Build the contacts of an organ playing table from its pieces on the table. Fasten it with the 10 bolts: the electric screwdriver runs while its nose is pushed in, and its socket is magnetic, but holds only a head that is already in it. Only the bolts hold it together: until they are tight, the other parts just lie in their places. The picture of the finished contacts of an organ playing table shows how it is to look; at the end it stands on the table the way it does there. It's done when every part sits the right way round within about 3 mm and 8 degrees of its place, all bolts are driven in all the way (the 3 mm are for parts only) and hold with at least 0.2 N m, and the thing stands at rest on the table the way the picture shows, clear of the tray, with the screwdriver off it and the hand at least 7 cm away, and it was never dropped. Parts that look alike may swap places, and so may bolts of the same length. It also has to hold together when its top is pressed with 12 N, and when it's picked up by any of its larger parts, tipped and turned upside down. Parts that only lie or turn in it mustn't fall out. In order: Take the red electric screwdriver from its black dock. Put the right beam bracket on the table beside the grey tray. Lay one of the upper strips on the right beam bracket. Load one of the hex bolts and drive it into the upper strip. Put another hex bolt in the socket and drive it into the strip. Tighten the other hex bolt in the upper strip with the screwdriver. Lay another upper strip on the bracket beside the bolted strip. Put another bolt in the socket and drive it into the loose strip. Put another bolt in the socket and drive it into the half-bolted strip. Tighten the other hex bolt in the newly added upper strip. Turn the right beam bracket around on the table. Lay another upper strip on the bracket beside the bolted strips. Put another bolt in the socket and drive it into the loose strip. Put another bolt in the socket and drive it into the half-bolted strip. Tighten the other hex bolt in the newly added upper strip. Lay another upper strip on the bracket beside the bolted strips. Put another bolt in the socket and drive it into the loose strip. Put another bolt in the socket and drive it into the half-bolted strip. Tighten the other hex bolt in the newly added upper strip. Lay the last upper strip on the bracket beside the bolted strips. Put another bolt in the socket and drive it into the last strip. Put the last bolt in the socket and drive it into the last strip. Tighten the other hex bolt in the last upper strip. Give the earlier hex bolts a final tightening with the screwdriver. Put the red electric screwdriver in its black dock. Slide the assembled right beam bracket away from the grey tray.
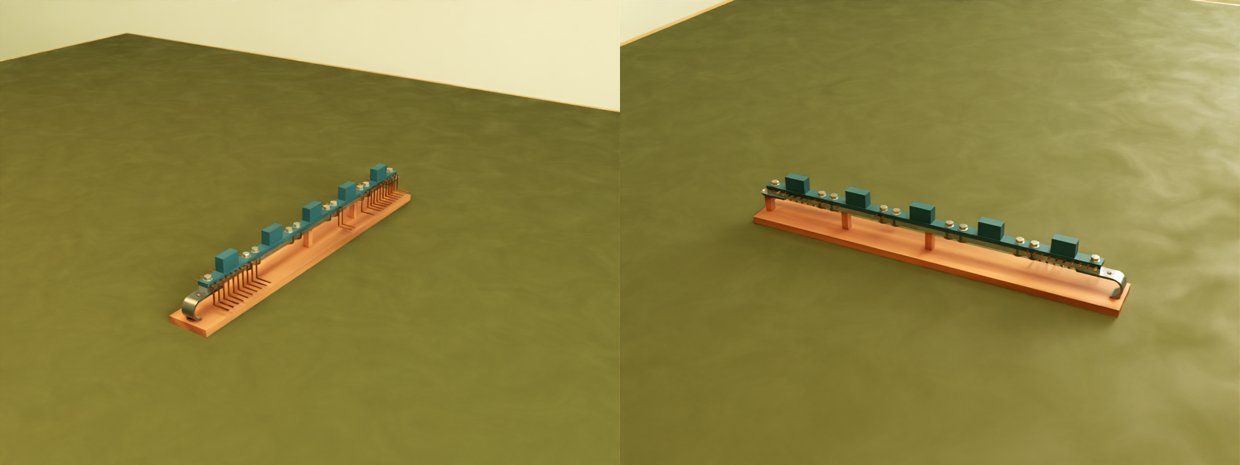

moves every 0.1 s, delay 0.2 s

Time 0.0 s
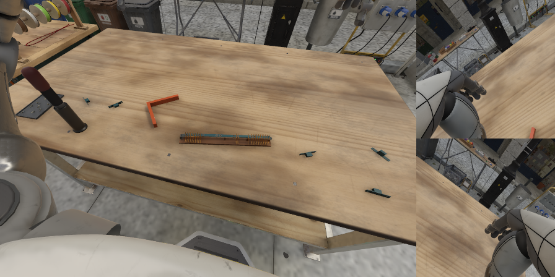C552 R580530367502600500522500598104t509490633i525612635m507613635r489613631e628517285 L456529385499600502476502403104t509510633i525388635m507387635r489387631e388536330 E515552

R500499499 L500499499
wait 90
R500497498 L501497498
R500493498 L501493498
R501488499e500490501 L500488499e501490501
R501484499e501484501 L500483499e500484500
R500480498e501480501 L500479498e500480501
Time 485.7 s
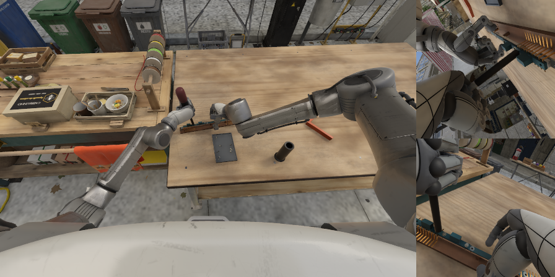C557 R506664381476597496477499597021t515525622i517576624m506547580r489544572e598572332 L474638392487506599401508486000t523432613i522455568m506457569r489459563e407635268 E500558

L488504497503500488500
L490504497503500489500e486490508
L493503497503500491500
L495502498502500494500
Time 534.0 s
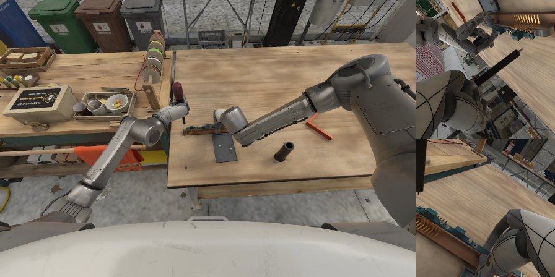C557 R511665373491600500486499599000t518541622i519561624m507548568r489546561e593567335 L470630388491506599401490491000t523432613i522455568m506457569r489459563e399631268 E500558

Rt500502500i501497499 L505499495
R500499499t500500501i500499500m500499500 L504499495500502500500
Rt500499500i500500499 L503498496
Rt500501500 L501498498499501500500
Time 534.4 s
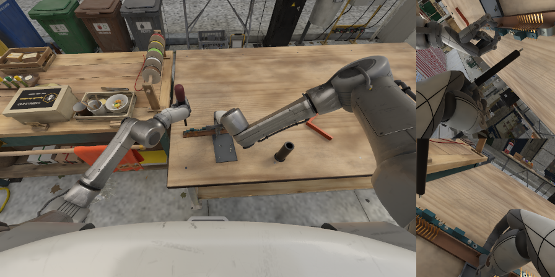C557 R511666372491600500486499599000t518540622i519561624m507549568r489546561e593567335 L472630386494506600401491495000t523432613i522455568m506457569r489459563e398630268 E500558

R501498500500500501500t500501499 L501499499499501500500m501496497
R502497500500500504500t500500499i500501500e505500498
R502496499500500507500t499496499i499504500
R502496499499500509500t499491499i499508499m500499505r500499504
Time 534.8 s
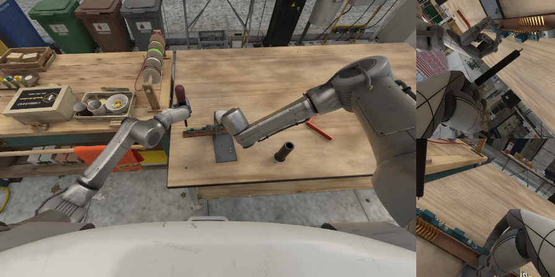C557 R511665372489599499486499599000t518540623i519562624m507548568r489546561e594567335 L473630386496506600401490496000t523432613i522455568m506457569r489459563e396629269 E500558

R502496499499500508500t498488500i499512499m500499506r500499506
R502497499499500507500t498488500i499511499m500501508r500499506 Lr500498499
R501497499i499507500m500500507r500499506 Lm499496498
R501498499500500502500t499497500m499500506r500499505
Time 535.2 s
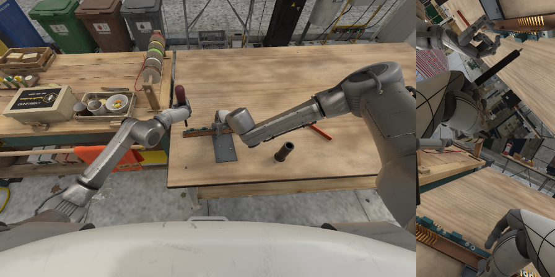C557 R511664372478598498486499599014t516530622i518572623m507547572r489545565e599569332 L473630386496506600401490497000t523432613i522455568m506457569r489459563e396629269 E500558

Rr500499504
Rm500500502
Lm500497497
hold
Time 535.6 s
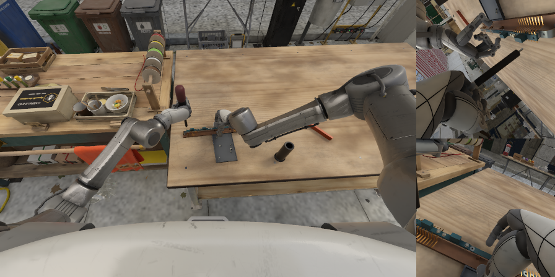C557 R511664372475597498486499599021t515525622i517577623m506547579r489544571e602570330 L473630386496506600401490497000t523432613i522455568m506456569r490459563e396629269 E500558

hold
Lr499499498
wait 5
L500498499
hold
hold
hold
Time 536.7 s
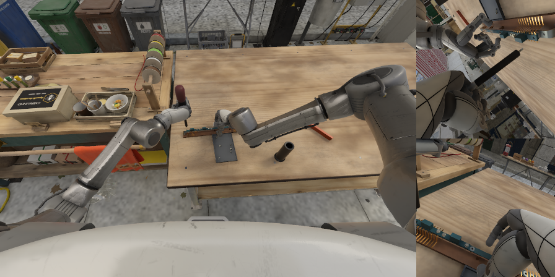C557 R511664372475597498486499599021t516525622i517577623m507547580r489544571e602570330 L473630386496506600401490497000t523432613i522455568m506457569r489460563e396629269 E500558

Lr500498499
hold
Lm501496498
Lr501498498
hold
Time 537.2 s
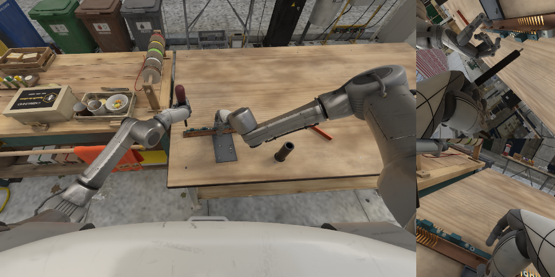C557 R511664372475597498486499599021t516525622i517577623m507547580r489544571e602570330 L473630386496506600401490497000t523432613i522455568m506457569r489459563e396629269 E500558

hold
hold
Lr499498498
Lm499497497
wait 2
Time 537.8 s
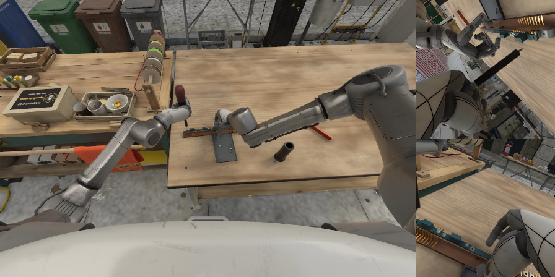C557 R511664372475597498486499599021t516525622i517577623m507547580r489544571e602570330 L473630386496506600401490497000t523432613i522455568m507456569r490459563e396629269 E500558

hold
hold
hold
hold
hold
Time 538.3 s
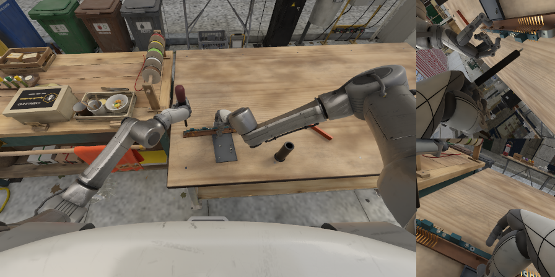C557 R511664372475597498486499599021t516525622i517577623m507547580r489544571e602570330 L473630386496506600401490497000t523432613i522455568m506457569r489459563e396629269 E500558

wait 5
Li499500499
Lr500499499
hold
hold
L500499499
L500501498
L500504498499499500500
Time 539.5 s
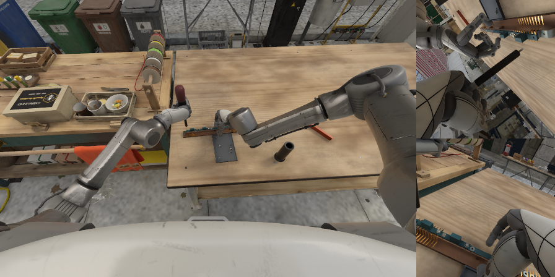C557 R511664372475597498486499599021t516525622i517577623m507547580r489544571e602570330 L473630386496506600401490497000t523432613i522455568m506457569r489459563e396629269 E500558

L500507498
L501508498500499500500i500500499m501496498
L501507498500499500500
L501504499
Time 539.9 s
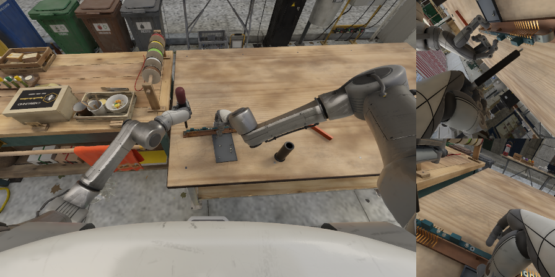C557 R511663372475597498486499599021t516525622i517577623m507547580r489544571e602570331 L473633386495506600401490496000t523432613i522455568m506457569r489459563e397630268 E500558

L500501499
Lr499498498
hold
Lm499497498
Li500500499
